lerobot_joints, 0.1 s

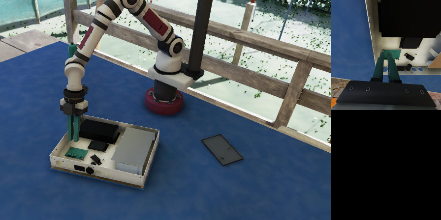R joints 17 40 103 16 31 -62, 449 -87 59, 24 12 -96, -30 95 4, 10. Camera 969 546 768, -71 -39 -58, -54 84 9
{"j1.pos": 16.6, "j2.pos": 40.2, "j3.pos": 103.2, "j4.pos": 16.0, "j5.pos": 31.2, "j6.pos": -61.8, "grip.pos": 12}

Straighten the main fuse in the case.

{"j1.pos": 15.3, "j2.pos": 39.8, "j3.pos": 101.9, "j4.pos": 13.1, "j5.pos": 34.3, "j6.pos": -50.4, "grip.pos": 19}
